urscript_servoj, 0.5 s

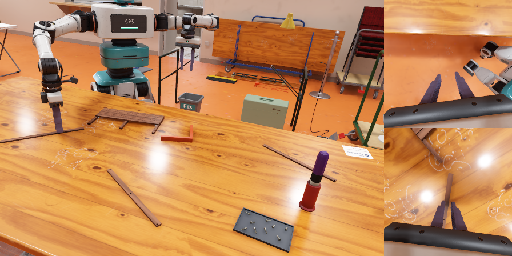R joints 86 43 -106 44 -78 75 -91, 580 -456 24, 0 0 -100, 100 1 0, 19. L joints 97 61 -87 123 -82 96 22, 374 251 178, 0 0 -100, -64 -77 0, 44. Torso joints 317. Base. Camera 1730 -525 570, -76 47 -44, 50 86 7
servoj([1.4983, 0.7476, -1.8556, 0.7691, -1.3600, 1.3011, -1.5826]) # right
rq_move(218) # right
servoj([1.6994, 1.0718, -1.5245, 2.1381, -1.4322, 1.6725, 0.3801]) # left
rq_move(167) # left
set_torso([0.317])
set_base([0.000, 0.000, 0.0000])

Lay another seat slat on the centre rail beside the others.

servoj([1.4578, 0.7282, -1.8256, 0.5646, -1.3303, 1.3247, -1.7644]) # right
rq_move(208) # right
set_base([0.000, 0.000, 0.0003])
